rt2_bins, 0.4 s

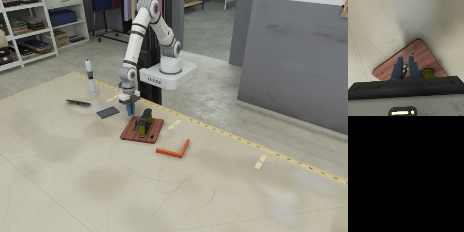R 181 -525 60, 11 -12 -99, 16 98 -10, 12. Base. Camera 1087 -1347 844, -50 67 -55, 80 60 0

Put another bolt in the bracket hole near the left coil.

0 78 130 123 134 220 162 218 128 128 128
